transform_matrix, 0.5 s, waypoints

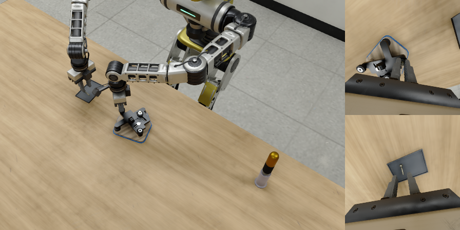R 509 -249 57, 1 0 -100, -100 6 -1, 26. L 512 -34 83, 0 2 -100, -66 -75 -2, 11. Base. Camera 1108 647 1228, -49 -34 -80, -60 80 2
right matrix: -0.056 -0.998 0.006 0.509 -0.998 0.056 -0.001 -0.249 0.001 -0.006 -1.000 0.057; gripper: 0.026
left matrix: 0.754 -0.657 0.004 0.512 -0.656 -0.754 0.017 -0.034 -0.008 -0.015 -1.000 0.083; gripper: 0.011
base: 0.000 0.000 0.000

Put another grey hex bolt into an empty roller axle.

right matrix: -0.056 -0.998 0.006 0.508 -0.998 0.056 -0.001 -0.249 0.000 -0.006 -1.000 0.058; gripper: 0.011
left matrix: 0.754 -0.657 0.004 0.512 -0.656 -0.754 0.017 -0.035 -0.008 -0.015 -1.000 0.082; gripper: 0.026
base: 0.000 0.000 -0.001
